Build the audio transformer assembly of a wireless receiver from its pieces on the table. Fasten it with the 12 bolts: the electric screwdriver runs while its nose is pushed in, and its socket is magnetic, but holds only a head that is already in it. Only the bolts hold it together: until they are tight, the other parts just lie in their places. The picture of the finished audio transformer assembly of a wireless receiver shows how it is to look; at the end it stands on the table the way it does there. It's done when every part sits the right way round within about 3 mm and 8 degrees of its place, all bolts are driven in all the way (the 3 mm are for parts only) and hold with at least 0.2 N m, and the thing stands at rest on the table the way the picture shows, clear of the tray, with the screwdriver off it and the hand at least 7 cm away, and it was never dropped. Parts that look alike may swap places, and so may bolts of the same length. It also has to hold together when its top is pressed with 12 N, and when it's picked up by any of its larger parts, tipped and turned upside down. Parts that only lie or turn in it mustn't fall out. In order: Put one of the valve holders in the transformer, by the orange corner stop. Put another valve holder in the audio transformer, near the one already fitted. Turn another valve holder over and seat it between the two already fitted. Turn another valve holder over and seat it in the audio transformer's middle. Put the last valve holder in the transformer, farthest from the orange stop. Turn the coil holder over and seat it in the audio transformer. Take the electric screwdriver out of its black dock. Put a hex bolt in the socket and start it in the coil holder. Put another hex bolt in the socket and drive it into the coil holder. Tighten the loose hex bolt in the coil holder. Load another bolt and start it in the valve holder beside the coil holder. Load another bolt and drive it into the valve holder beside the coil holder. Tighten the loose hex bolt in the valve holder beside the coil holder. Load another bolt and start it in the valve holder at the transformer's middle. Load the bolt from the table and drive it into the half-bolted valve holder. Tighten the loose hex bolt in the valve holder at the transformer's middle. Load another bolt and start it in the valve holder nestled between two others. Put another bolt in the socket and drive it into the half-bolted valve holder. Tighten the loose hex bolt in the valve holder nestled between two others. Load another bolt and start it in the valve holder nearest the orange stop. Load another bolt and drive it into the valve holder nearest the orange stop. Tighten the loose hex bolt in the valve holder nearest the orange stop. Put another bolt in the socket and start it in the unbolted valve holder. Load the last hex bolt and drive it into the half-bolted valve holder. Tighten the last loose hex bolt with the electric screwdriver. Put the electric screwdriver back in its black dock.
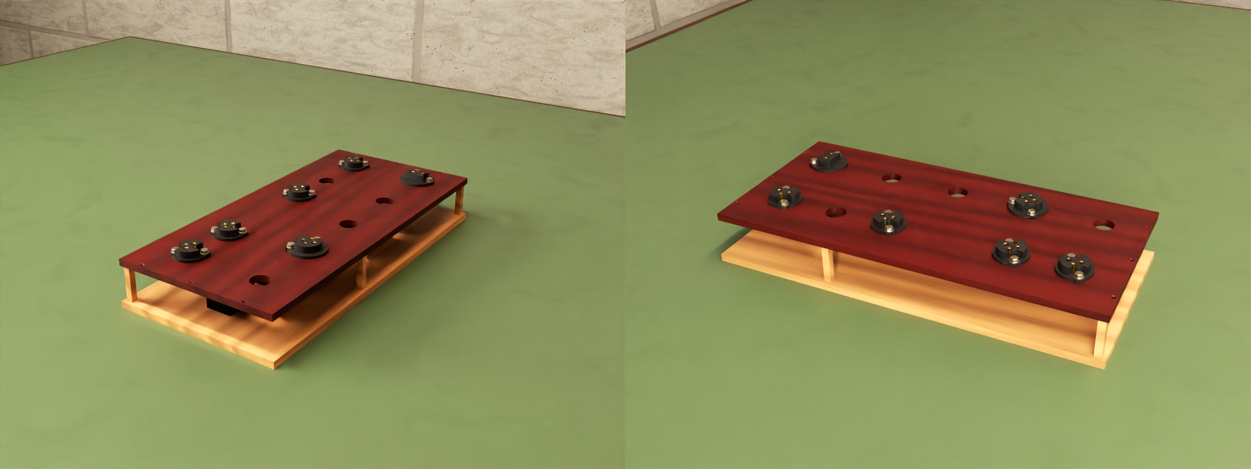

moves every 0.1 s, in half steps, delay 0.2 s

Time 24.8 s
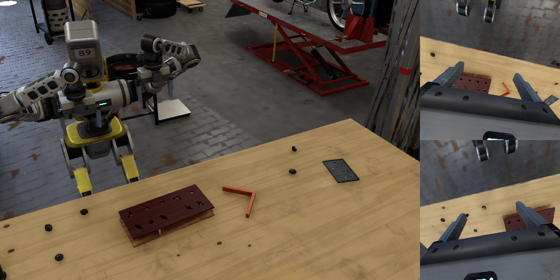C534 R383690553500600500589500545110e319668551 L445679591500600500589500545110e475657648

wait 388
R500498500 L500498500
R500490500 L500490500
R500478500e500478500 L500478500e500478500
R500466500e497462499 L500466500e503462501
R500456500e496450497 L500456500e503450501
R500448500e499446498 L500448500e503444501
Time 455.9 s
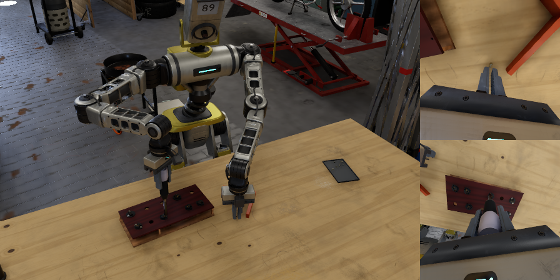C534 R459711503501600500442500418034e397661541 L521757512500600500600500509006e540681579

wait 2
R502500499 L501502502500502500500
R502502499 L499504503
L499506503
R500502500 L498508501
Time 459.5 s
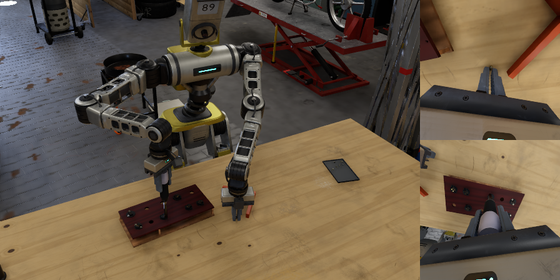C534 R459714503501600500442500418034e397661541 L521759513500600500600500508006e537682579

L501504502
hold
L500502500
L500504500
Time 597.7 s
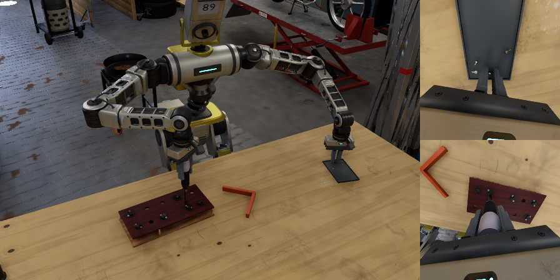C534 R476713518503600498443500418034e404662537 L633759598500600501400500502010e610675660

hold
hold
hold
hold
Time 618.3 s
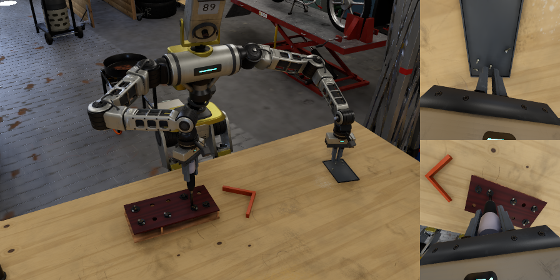C534 R481713515504600498443501418034e409663535 L633756598500600501400500501010e610674661

hold
hold
hold
hold
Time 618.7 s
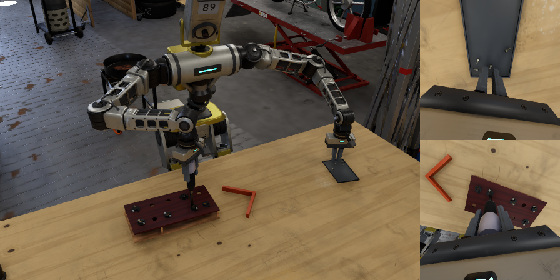C534 R481713515504600498443501418034e409663535 L633756598500600501400500501010e610674661

hold
hold
hold
hold
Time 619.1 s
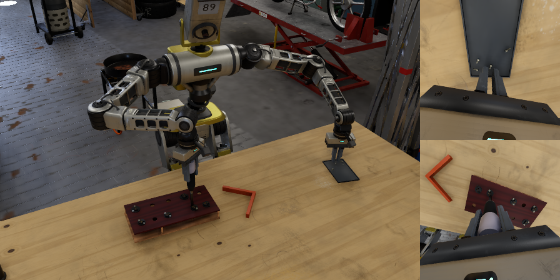C534 R481713515504600498443501418034e409663535 L633756598500600501400500501010e610674661

hold
hold
hold
hold
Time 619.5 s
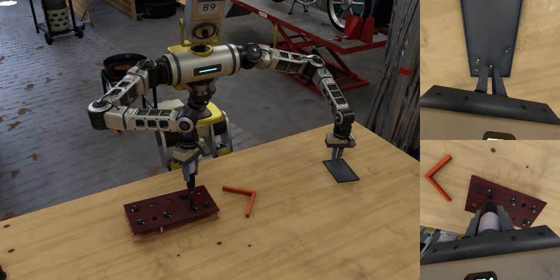C534 R481713515504600498443501418034e409663535 L633756598500600501400500501010e610674661

hold
hold
hold
hold
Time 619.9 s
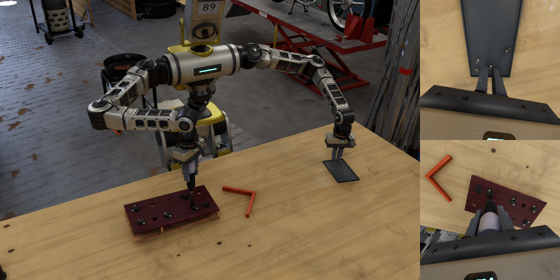C534 R481713515504600498443501418034e409663535 L633756598500600501400500501010e610674661

R496486504
hold
R496490506
R495492507
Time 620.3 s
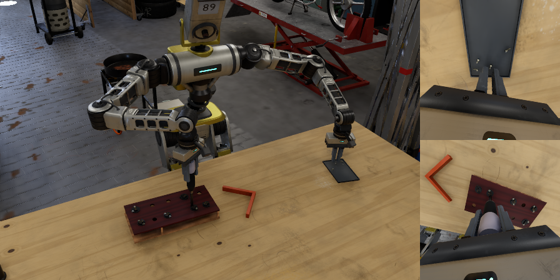C534 R481713514504600498443501418034e409663535 L633756598500600501400500501010e610674661

R495492507
R495490507
R495490507
R495490507
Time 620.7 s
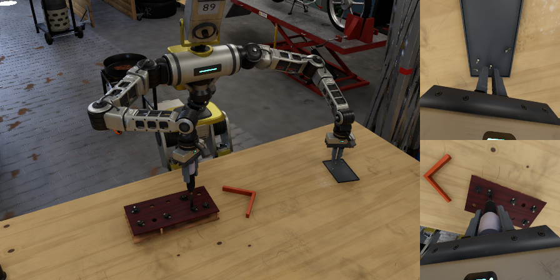C534 R481714515503600498443501418034e409663535 L633756598500600501400500501010e610674661

R496490506
R496490506
R498490505
R498492505
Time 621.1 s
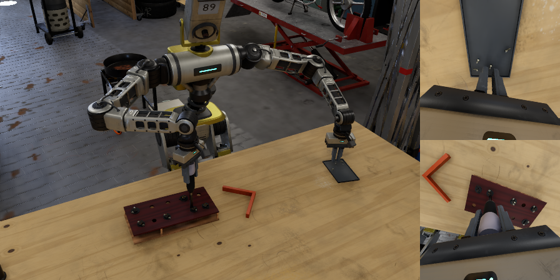C534 R481715515503600498443501418034e409663535 L633756598500600501400500501010e610674661

hold
hold
hold
hold
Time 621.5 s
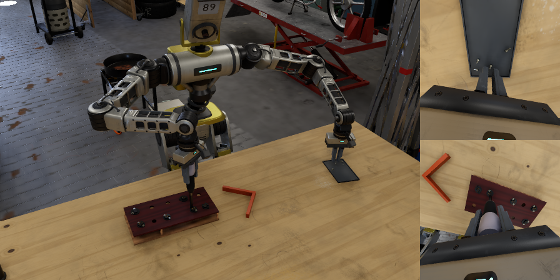C534 R481715515503600499443501418034e409663535 L633756598500600501400500501010e610674661

hold
hold
hold
hold
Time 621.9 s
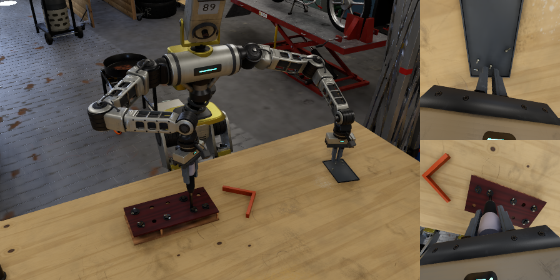C534 R481715515503600498443501418034e409663535 L633756598500600501400500501010e610674661

hold
hold
hold
hold
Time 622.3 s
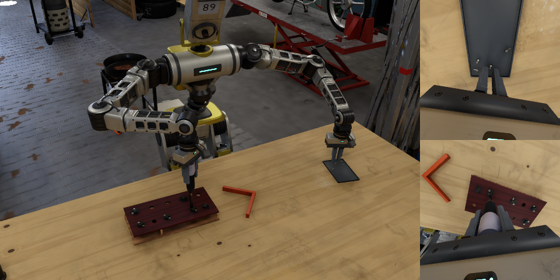C534 R481715515503600498443501418034e409663535 L633756598500600501400500501010e610674661

hold
hold
hold
hold
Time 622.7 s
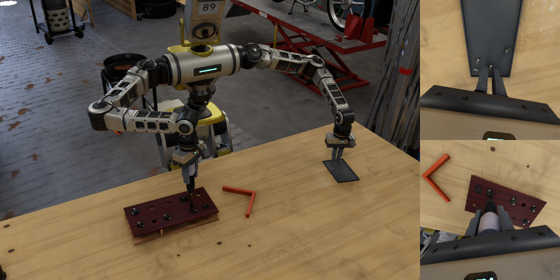C534 R481715515503600498443501418034e409663535 L633756598500600501400500501010e610674661

hold
hold
hold
hold
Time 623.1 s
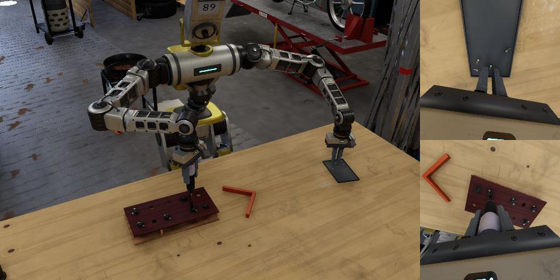C534 R481715515503600498443501418034e409663535 L633756598500600501400500501010e610674661

R497490508
hold
hold
hold
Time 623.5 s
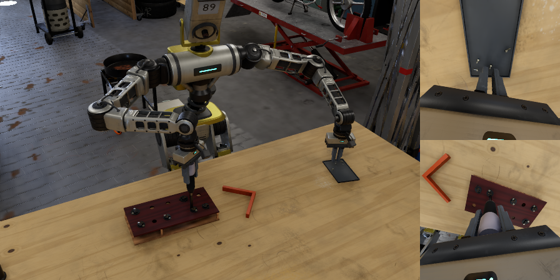C534 R481715515503600498443501418034e409663535 L633756598500600501400500501010e610674661

hold
hold
hold
hold
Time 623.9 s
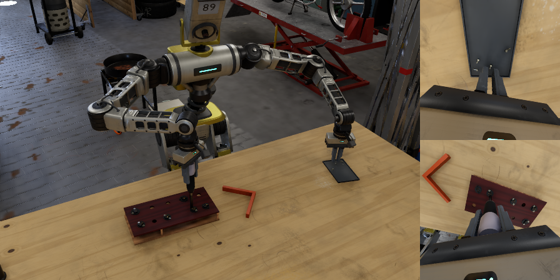C534 R481715515503600498443501418034e409663535 L633756598500600501400500501010e610674661

hold
hold
hold
hold
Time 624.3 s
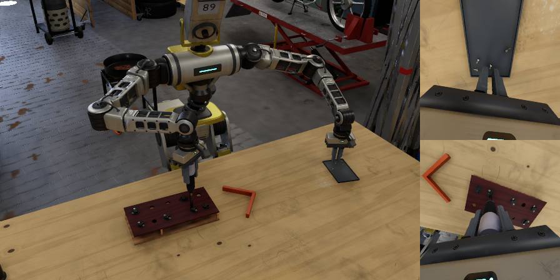C534 R481715515504600498443501418034e409663535 L633756598500600501400500501010e610674661

hold
hold
hold
hold
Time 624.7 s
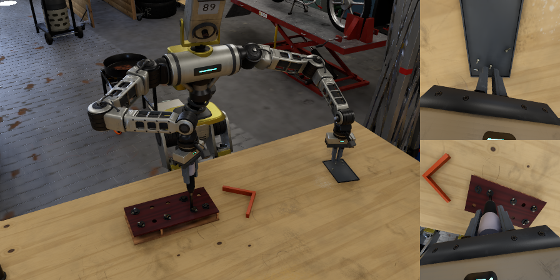C534 R481715515504600498443501418034e409663535 L633756598500600501400500501010e610674661

hold
hold
hold
hold
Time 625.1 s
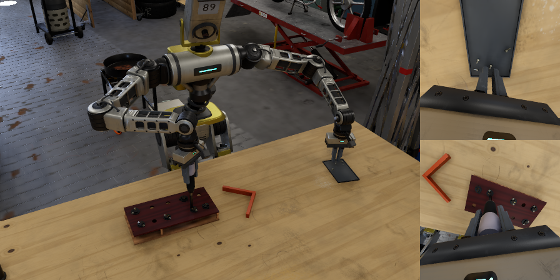C534 R481715515504600498443501418034e409663535 L633756598500600501400500501010e610674661

hold
hold
hold
hold
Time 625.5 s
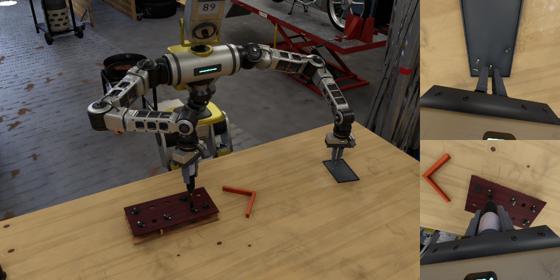C534 R481715515504600498443501418034e409663535 L633756598500600501400500501010e610674661

hold
hold
hold
hold
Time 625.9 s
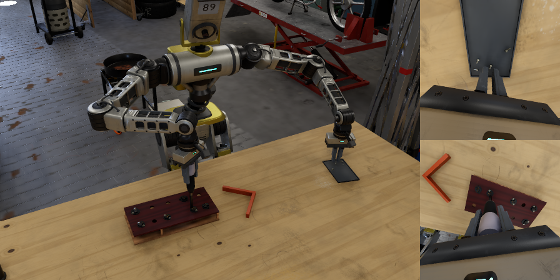C534 R481715515504600498443501418034e409663535 L633756598500600501400500501010e610674661

hold
hold
hold
hold
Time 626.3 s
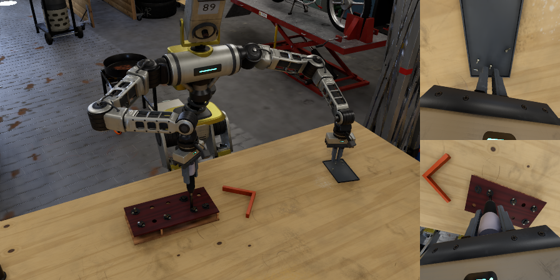C534 R481715515504600498443501418034e409663535 L633756598500600501400500501010e610674661

hold
hold
hold
hold
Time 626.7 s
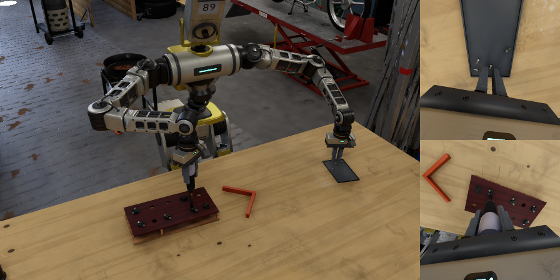C534 R481715515504600498443501418034e409663535 L633756598500600501400500501010e610674661

hold
hold
hold
hold
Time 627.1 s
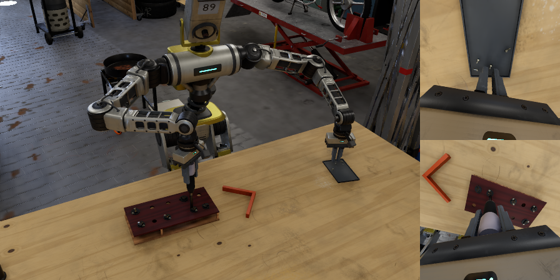C534 R481715515504600498443501418034e409663535 L633756598500600501400500501010e610674661

R498492505
hold
R498494505
hold
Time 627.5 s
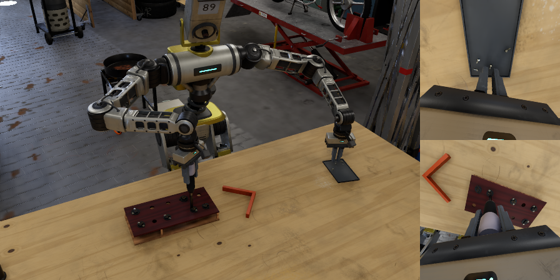C534 R481715515504600499443501418034e409664535 L633756598500600501400500501010e610674661

hold
hold
hold
hold
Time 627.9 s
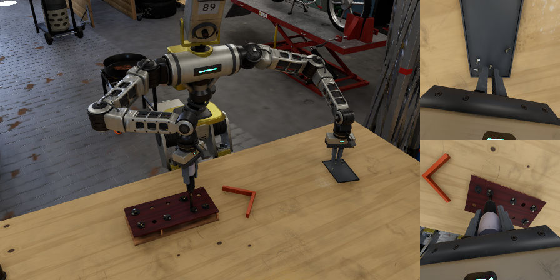C534 R481715515503600499443501418034e409664535 L633756598500600501400500501010e610674661

hold
hold
hold
hold
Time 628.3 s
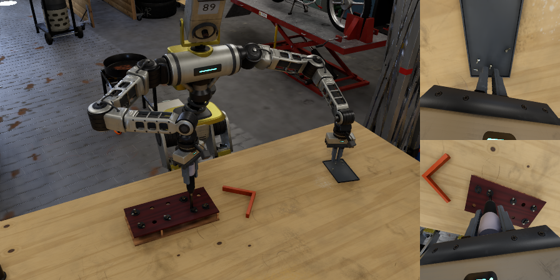C534 R481715514503600498443501418034e409664535 L633756598500600501400500501010e610674661

hold
hold
hold
hold
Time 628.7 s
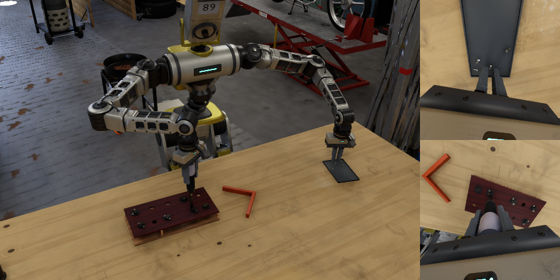C534 R481715514503600498443501418034e409664535 L633756598500600501400500501010e610674661

hold
hold
hold
hold
